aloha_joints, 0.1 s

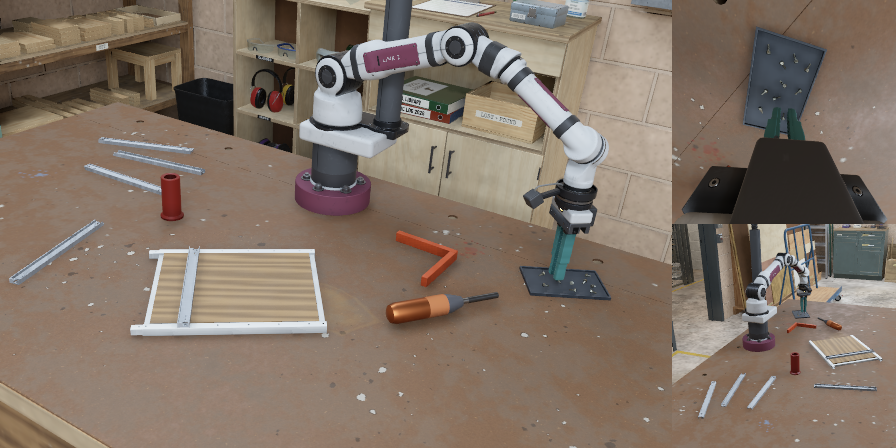R joints -83 62 60 -19 68 -67, 67 528 37, 0 0 -100, 76 65 0, 9. Camera 1260 739 690, -77 -44 -46, -52 85 6
[-1.443, 1.086, 1.044, -0.325, 1.192, -1.163, 0.12]

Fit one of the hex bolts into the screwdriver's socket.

[-1.443, 1.086, 1.044, -0.326, 1.194, -1.166, 0.12]
